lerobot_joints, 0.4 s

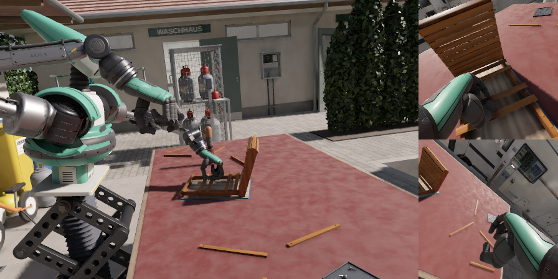R joints 65 137 -37 134 120 -56 11, 327 -391 353, 0 0 -100, 100 0 0, 13, tips 17 27 107, 17 66 108, 7 44 74, -10 40 66, -21 39 59. L joints 64 54 -77 109 58 -45 47, 488 91 35, -18 -30 -94, -95 31 8, 2, tips 17 -33 107, 19 -56 108, 6 -44 67, -10 -42 59, -22 -41 54. Torso joints 228. Base. Camera 357 -1045 481, 11 97 -22, 99 -14 -9
{"right_j1.pos": 65.3, "right_j2.pos": 136.7, "right_j3.pos": -36.9, "right_j4.pos": 133.7, "right_j5.pos": 120.0, "right_j6.pos": -56.4, "right_j7.pos": 10.9, "right_grip.pos": 13, "right_thumb_x.pos": 17.2, "right_thumb_y.pos": 27.2, "right_thumb_z.pos": 106.7, "right_index_x.pos": 17.3, "right_index_y.pos": 66.1, "right_index_z.pos": 107.6, "right_middle_x.pos": 6.6, "right_middle_y.pos": 43.9, "right_middle_z.pos": 74.0, "right_ring_x.pos": -9.7, "right_ring_y.pos": 40.0, "right_ring_z.pos": 65.9, "right_little_x.pos": -21.2, "right_little_y.pos": 38.9, "right_little_z.pos": 59.4, "left_j1.pos": 63.8, "left_j2.pos": 54.0, "left_j3.pos": -77.1, "left_j4.pos": 108.6, "left_j5.pos": 58.4, "left_j6.pos": -45.2, "left_j7.pos": 47.3, "left_grip.pos": 2, "left_thumb_x.pos": 17.2, "left_thumb_y.pos": -33.2, "left_thumb_z.pos": 107.1, "left_index_x.pos": 18.8, "left_index_y.pos": -56.5, "left_index_z.pos": 107.9, "left_middle_x.pos": 6.4, "left_middle_y.pos": -44.4, "left_middle_z.pos": 66.6, "left_ring_x.pos": -9.9, "left_ring_y.pos": -41.5, "left_ring_z.pos": 59.0, "left_little_x.pos": -21.5, "left_little_y.pos": -40.8, "left_little_z.pos": 53.7, "t1.pos": 228.2, "forward.pos": 0.0, "left.pos": 0.0, "turn_left.pos": 0.0}

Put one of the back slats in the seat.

{"right_j1.pos": 65.3, "right_j2.pos": 136.7, "right_j3.pos": -36.9, "right_j4.pos": 133.7, "right_j5.pos": 120.0, "right_j6.pos": -56.4, "right_j7.pos": 10.9, "right_grip.pos": 14, "right_thumb_x.pos": 17.1, "right_thumb_y.pos": 27.0, "right_thumb_z.pos": 106.7, "right_index_x.pos": 17.0, "right_index_y.pos": 66.2, "right_index_z.pos": 107.6, "right_middle_x.pos": 6.6, "right_middle_y.pos": 43.9, "right_middle_z.pos": 74.1, "right_ring_x.pos": -9.7, "right_ring_y.pos": 40.0, "right_ring_z.pos": 66.0, "right_little_x.pos": -21.0, "right_little_y.pos": 38.9, "right_little_z.pos": 59.7, "left_j1.pos": 63.8, "left_j2.pos": 54.0, "left_j3.pos": -77.1, "left_j4.pos": 108.6, "left_j5.pos": 58.4, "left_j6.pos": -45.3, "left_j7.pos": 47.3, "left_grip.pos": 7, "left_thumb_x.pos": 17.2, "left_thumb_y.pos": -30.0, "left_thumb_z.pos": 107.2, "left_index_x.pos": 18.7, "left_index_y.pos": -59.6, "left_index_z.pos": 108.1, "left_middle_x.pos": 6.4, "left_middle_y.pos": -44.5, "left_middle_z.pos": 66.6, "left_ring_x.pos": -10.0, "left_ring_y.pos": -41.8, "left_ring_z.pos": 58.8, "left_little_x.pos": -21.0, "left_little_y.pos": -40.1, "left_little_z.pos": 54.3, "t1.pos": 228.2, "forward.pos": 0.0, "left.pos": -0.1, "turn_left.pos": 0.0}
